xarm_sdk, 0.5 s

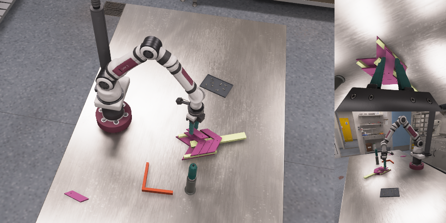R 388 -31 65, 1 0 -100, 45 89 0, 27. Camera 445 -1022 1514, -11 59 -80, 98 19 1
arm.set_servo_cartesian([388.0, -30.7, 65.2, 179.7, 0.7, 153.3])
arm.set_gripper_position(287)

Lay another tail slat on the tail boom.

arm.set_servo_cartesian([341.3, -47.4, 57.4, 180.3, 1.6, 152.9])
arm.set_gripper_position(236)
